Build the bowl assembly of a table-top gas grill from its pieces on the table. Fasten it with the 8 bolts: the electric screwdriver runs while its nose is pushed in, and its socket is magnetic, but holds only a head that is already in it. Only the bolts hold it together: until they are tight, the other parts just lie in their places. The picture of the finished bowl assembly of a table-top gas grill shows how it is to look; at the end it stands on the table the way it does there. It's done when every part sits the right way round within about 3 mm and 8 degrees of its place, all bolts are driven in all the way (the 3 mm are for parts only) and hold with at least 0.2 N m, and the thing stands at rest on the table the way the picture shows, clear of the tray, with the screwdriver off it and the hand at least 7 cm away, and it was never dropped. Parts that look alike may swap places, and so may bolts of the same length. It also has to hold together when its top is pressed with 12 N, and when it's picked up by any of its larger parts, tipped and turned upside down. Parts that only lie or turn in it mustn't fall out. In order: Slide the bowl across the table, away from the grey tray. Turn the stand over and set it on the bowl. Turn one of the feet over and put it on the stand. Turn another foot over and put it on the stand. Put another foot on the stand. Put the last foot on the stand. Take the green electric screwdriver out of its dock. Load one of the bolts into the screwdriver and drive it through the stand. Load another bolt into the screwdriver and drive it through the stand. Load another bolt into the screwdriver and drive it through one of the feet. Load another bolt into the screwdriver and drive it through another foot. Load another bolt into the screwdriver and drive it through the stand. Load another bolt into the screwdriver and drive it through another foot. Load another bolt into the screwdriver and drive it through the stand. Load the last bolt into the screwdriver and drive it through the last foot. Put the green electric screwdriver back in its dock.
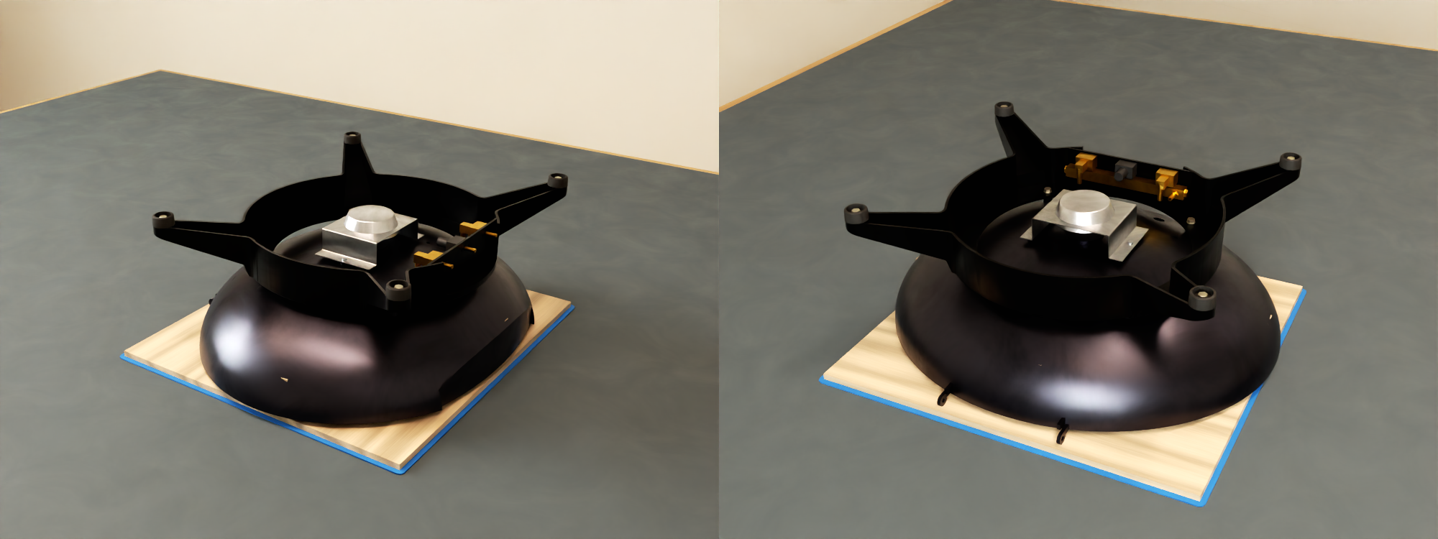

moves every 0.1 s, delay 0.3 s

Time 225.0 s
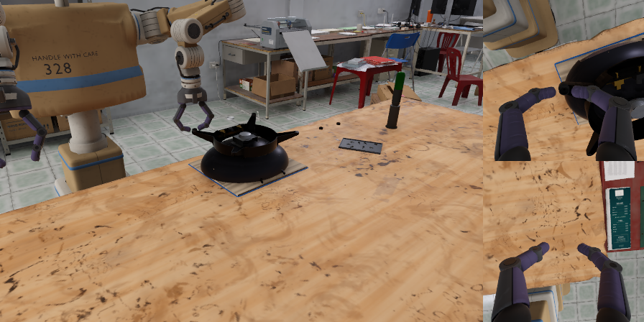C526 R378583419515594469410500457046t500469646i500531647e318496440 L458608521500600500593500537022t500520630i500481631e487515560

L499474503511501503500e487474491
L499473504515501505500e482473484
L499478502518501506500e479478476
L499485500518500507500
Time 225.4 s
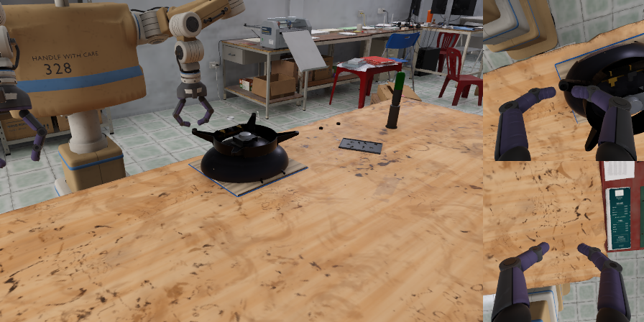C526 R378583419515594469410500457046t500469646i500531647e318496440 L458604522499600503593500537022t500520630i500481631e486511560

L499496497515499506500
L499503497512499505500
L500507497509499504500
L500506498505499503500
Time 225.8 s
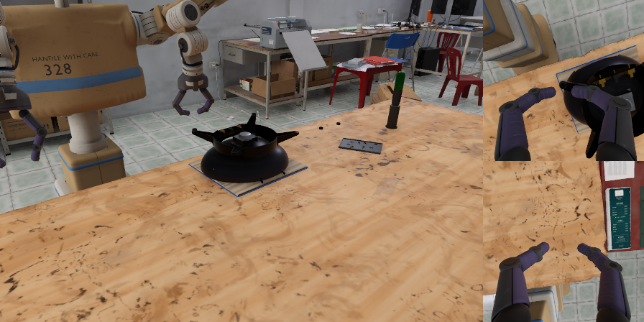C526 R378583419515594469410500457046t500469646i500531647e318497440 L458594523491596526594499535022t500520630i500481631e478503552

L499504500502500501500
L499501501
hold
hold
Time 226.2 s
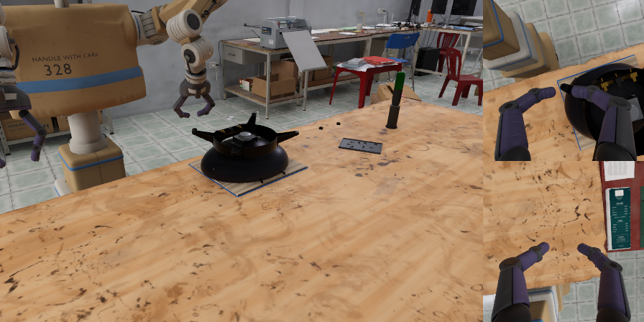C526 R378583419515594469410500457046t500469646i500531647e318497440 L458596521485591538593500537022t500520630i500481631e474506544

hold
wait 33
B500504501
B501514504
B502526508
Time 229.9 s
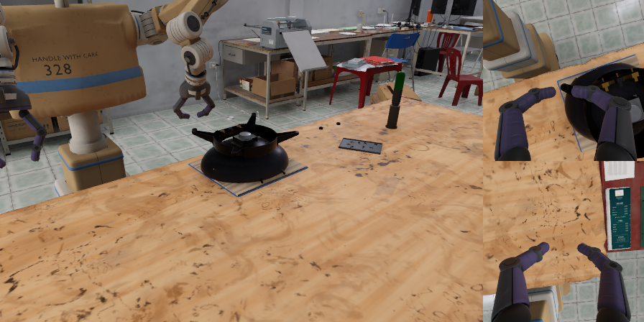C526 R378583419515594469410500457046t500469646i500531647e318497440 L458597521485591539593500536022t500520630i500481631e474506543

B503537512
B504546515
B505555518
B505562520
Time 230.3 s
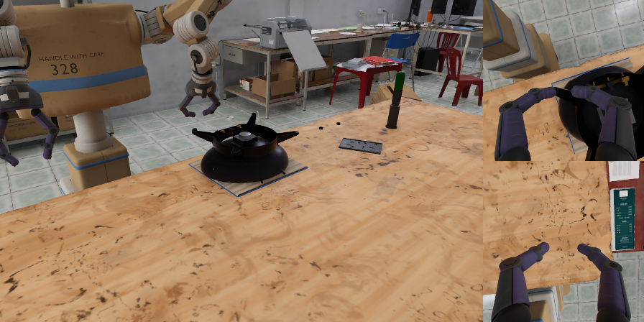C526 R386583423516594469410500455046t500469646i500531647e324497442 L464597526485591539593499538022t500520630i500481631e479506547

B505569522
B506571522
B506571522
B505569522
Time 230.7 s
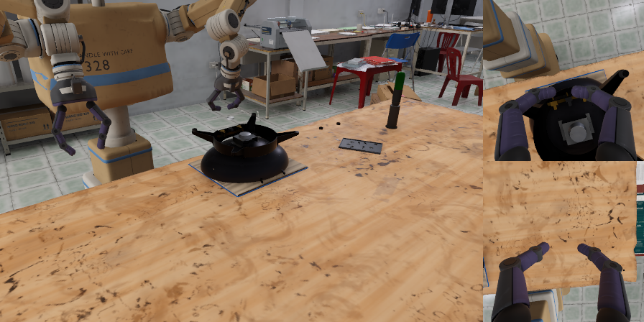C526 R412583437517594470413500451046t500469646i500531647e347497452 L485597544483591538590500543022t500520630i500481631e497506564

B505565521
B504559519
B504549516
B503540513
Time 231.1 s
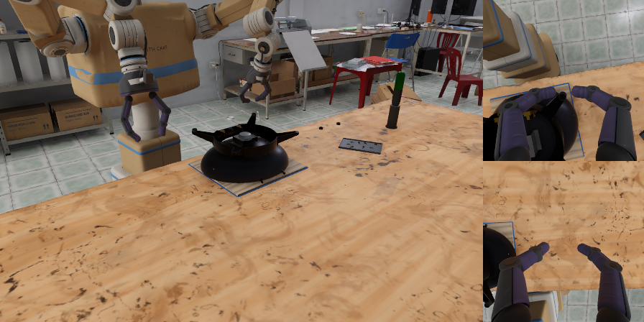C526 R443583456519594471416500446046t500469646i500531647e377497466 L509597567480591537588500548022t500520630i500481631e520506588

B503529509
B501517505
hold
hold
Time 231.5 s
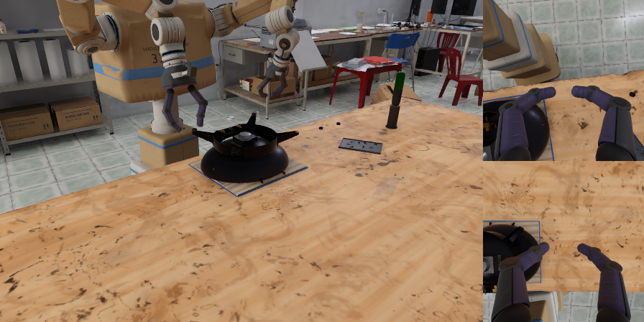C526 R463583469520594472419500442046t500469646i500531647e398497478 L525597584478591535585500552022t500520630i500481631e535506606

hold
hold
hold
hold
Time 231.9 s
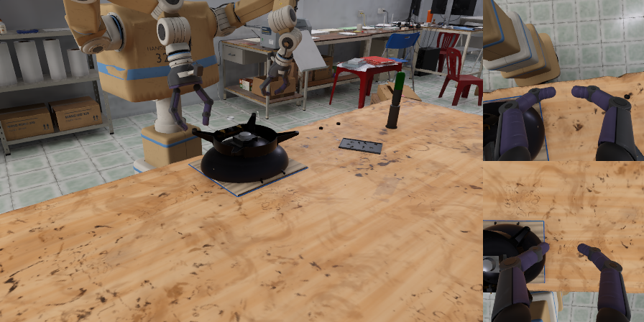C526 R465583471520594472419500442046t500469646i500531647e403497481 L526597586478591535585500552022t500520630i500481631e538506610

hold
hold
hold
hold
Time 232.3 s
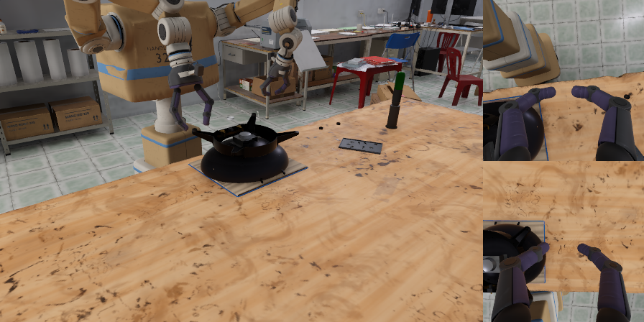C526 R466583471520594472419500442046t500469646i500531647e403497481 L526597586478591535585500552022t500520630i500481631e538506610

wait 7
L502500502499499499500
L507503504
L516506507497497497500
L526510510496496495500
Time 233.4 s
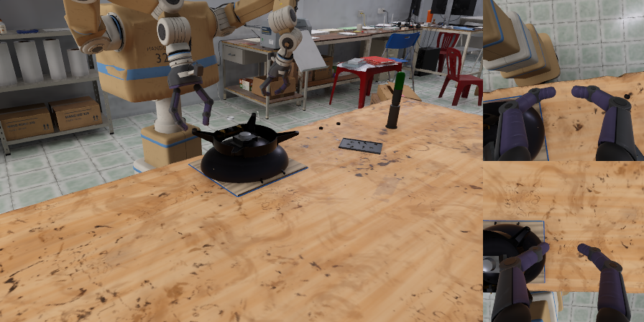C526 R466583471520594472419500442046t500469646i500531647e403497481 L526597586478591535585500552022t500520630i500481631e538506610

L534513514494494494500
L540517515493493493500
L542517515493492492500
L544517515493492492500
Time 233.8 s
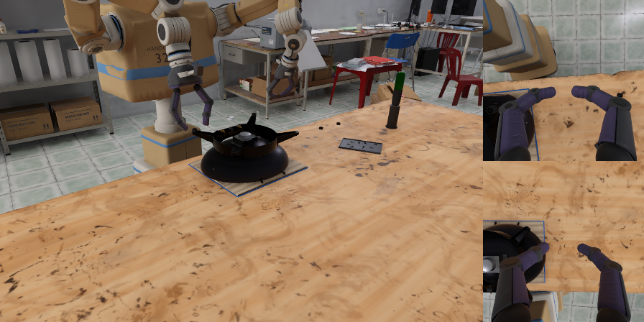C526 R466583471520594472419500442046t500469646i500531647e403497481 L535600589481593530583498556022t500520630i500481631e541507614

L544517515492492492500
L544518516492492492500
L544518516492492492500e509523526
L544518515491492492500
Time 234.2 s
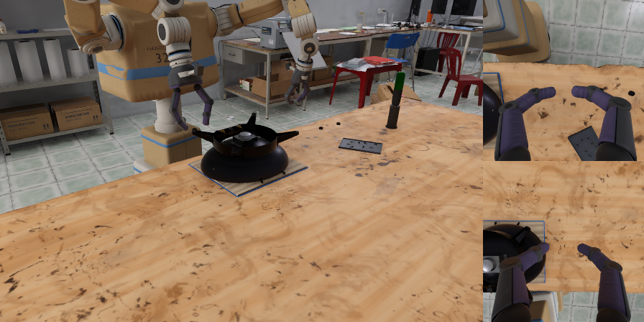C526 R466583471520594472419500442046t500469646i500531647e403497481 L553608594487597519576497565022t500520630i500481631e546512625

L539519514492492493500e507527522
L533519512493494494500
L524520510495495496500e503524511
Re502502500 L515519506496497497500
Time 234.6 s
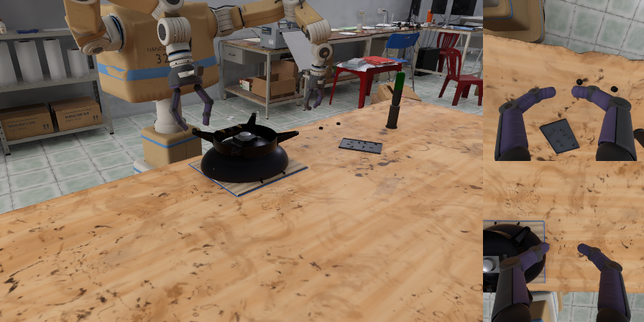C526 R466583471520594472419500442046t500469646i500531647e403497481 L569615599494599508568498573022t500520630i500481631e549520636

L506514503e501515501
L502507501
L498506502
hold
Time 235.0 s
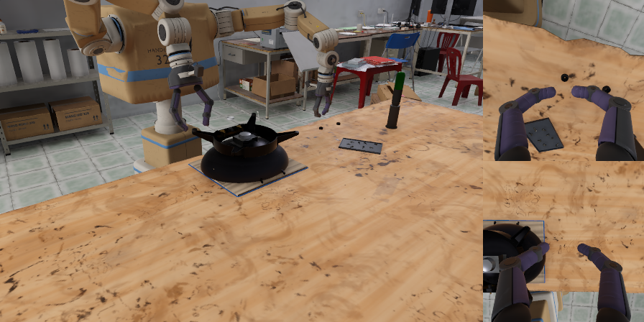C526 R466584471520594472419500442046t500469646i500531647e403498481 L580624603499600501563500578022t500520630i500481631e551529641

L498499500
hold
hold
hold
hold
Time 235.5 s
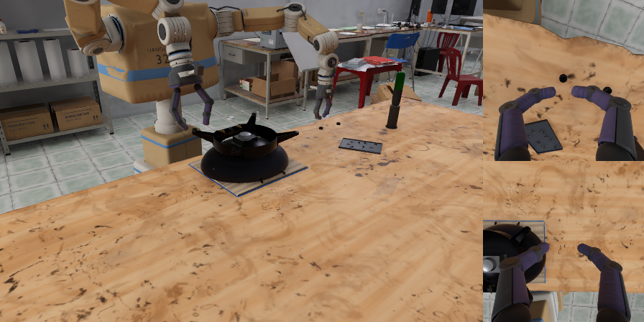C526 R466583471520594472419500442046t500469646i500531647e403497481 L581627603500600500563500578022t500520630i500481631e551531642

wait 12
L498502500
L498506500
L499512500e501513495
L499516499
L499518499
L499515499
